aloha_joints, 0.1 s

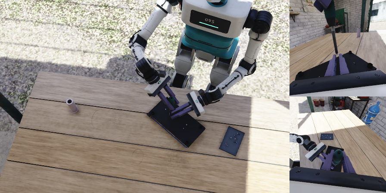R joints 57 19 -32 87 74 -88 -30, 568 -18 272, 19 69 -69, 96 -26 0, 31. L joints 7 6 -22 99 46 -36 141, 554 -24 103, 68 -68 -27, -70 -71 0, 12. Torso joints 368. Base. Camera 1207 166 1661, -40 -22 -89, -41 91 -4
[0.114, 0.097, -0.379, 1.724, 0.804, -0.625, 2.469, 0.09, 0.998, 0.330, -0.556, 1.510, 1.286, -1.528, -0.529, 0.24, 0.368, 0.000, 0.000, 0.000]

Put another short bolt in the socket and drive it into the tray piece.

[0.077, 0.147, -0.373, 1.796, 0.809, -0.636, 2.497, 0.09, 0.990, 0.348, -0.548, 1.552, 1.279, -1.531, -0.487, 0.16, 0.368, 0.000, 0.000, 0.000]
